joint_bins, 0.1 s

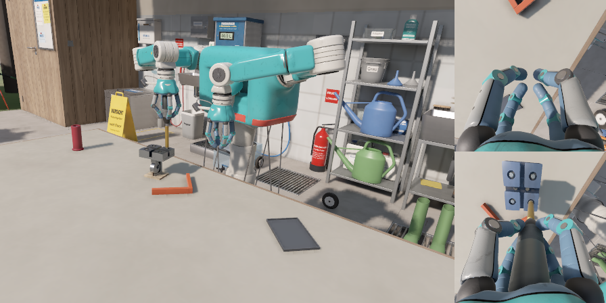R joints 89 17 -64 81 86 -98 -83, 434 29 229, -1 0 -100, -96 29 1, 24, tips 0 -18 122, 19 0 122, 0 19 122, -19 0 123. L joints 85 73 -85 121 -86 75 -45, 392 269 179, 0 0 -100, -34 -94 0, 16, tips 0 15 123, 15 0 123, 0 -15 123, -15 0 123. Torso joints 436. Base. Camera 1041 986 470, -66 -69 -31, -73 68 6

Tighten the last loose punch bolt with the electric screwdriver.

128 128 128 128 128 128 128 19 128 128 128 128 128 128 128 128 128 128 128 128 128 128 128 128 128 128 128 33 128 128 128 128 128 128 128 128 128 128 128 128 128 128 128 128
